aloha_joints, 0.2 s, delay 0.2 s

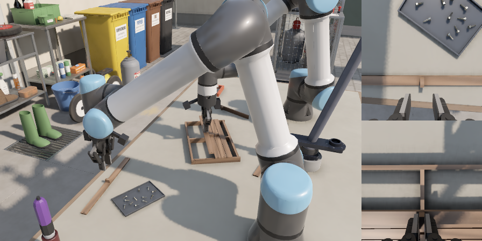R joints 35 15 115 131 90 9, 401 -15 840, 1 0 -100, 44 -90 0, 7. L joints -8 20 105 125 90 -3, 638 362 854, 0 0 -100, -9 100 0, 30. Camera 72 1046 1454, 34 -82 -47, -93 -38 -2
[-0.134, 0.351, 1.840, 2.189, 1.572, -0.047, 0.36, 0.615, 0.266, 2.011, 2.288, 1.572, 0.163, 0.08]

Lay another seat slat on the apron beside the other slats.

[-0.134, 0.350, 1.840, 2.189, 1.573, -0.047, 0.36, 0.613, 0.282, 2.024, 2.318, 1.572, 0.153, 0.00]
